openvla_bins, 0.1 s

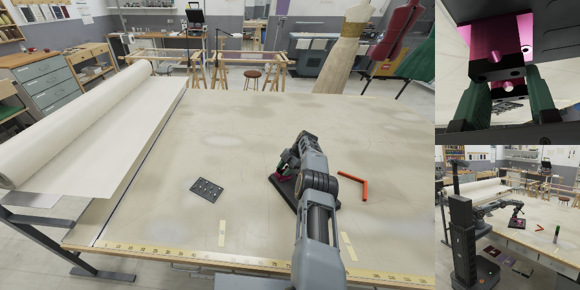R 333 127 879, -39 80 46, 37 59 -72, 38. Base. Camera 1502, 0 -77 -64

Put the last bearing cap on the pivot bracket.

128 129 129 128 128 128 81 128 128 128
